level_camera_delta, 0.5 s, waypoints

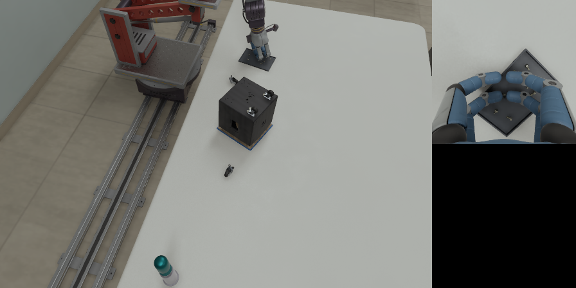R 208 994 1132, 22 97 6, 31 -1 -95, 6, tips 18 -11 131, 18 11 131, -18 12 131, -18 -11 131. Base. Camera 1001, 0 84 54, 100 0 0

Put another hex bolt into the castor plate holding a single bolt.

R500500500500500500494t500505500i500494500m500495500r500505500 B500500500
